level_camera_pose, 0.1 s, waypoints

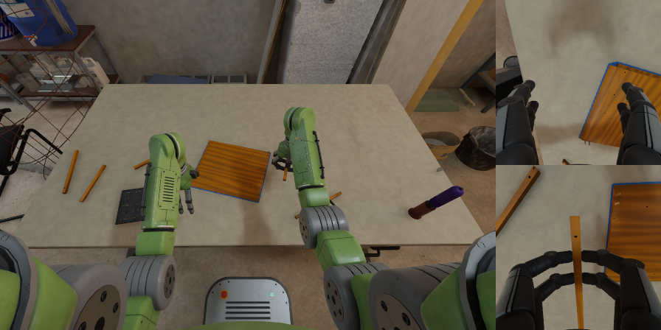R 158 690 456, 0 100 0, -97 0 25, 6, tips 18 -12 129, 18 10 130, -18 10 130, -18 -11 130. L -209 680 341, 1 100 0, 0 0 100, 126, tips 18 74 147, 18 -74 147, -18 -74 147, -18 74 147. Base. Head 0 56. Camera 1559, 1 83 56, 100 -1 0
R539673364500600500403500525006t500500500i500500500m500500500r500500500 L448670335501600500500500600126t500500500i500500500m500500500r500500500 B500500500 E500500

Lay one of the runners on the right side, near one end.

R540673364500600500403500524000t500505498i500491495m500489495r500511495 L449670336500600500500500600126 E500502
